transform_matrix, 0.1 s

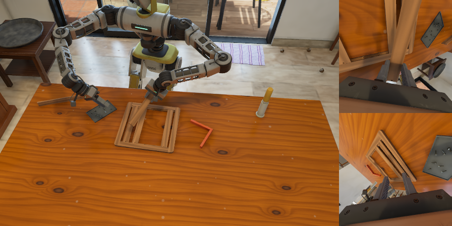R 510 -55 144, -14 66 -74, -27 -74 -61, 36. L 349 125 96, -5 -48 -87, -9 -87 49, 31. Base. Camera 1267 555 1171, -61 -21 -77, -32 95 0
right matrix: 0.953 -0.272 -0.135 0.510 -0.119 -0.744 0.658 -0.055 -0.280 -0.611 -0.741 0.144; gripper: 0.036
left matrix: 0.995 -0.087 -0.049 0.349 -0.100 -0.870 -0.483 0.125 0.000 0.485 -0.874 0.096; gripper: 0.031
base: 0.000 0.000 0.000

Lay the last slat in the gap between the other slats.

right matrix: 0.914 -0.387 -0.120 0.497 -0.259 -0.786 0.561 -0.106 -0.311 -0.482 -0.819 0.133
left matrix: 1.000 0.023 0.004 0.362 0.023 -0.960 -0.279 0.157 -0.002 0.279 -0.960 0.082; gripper: 0.021
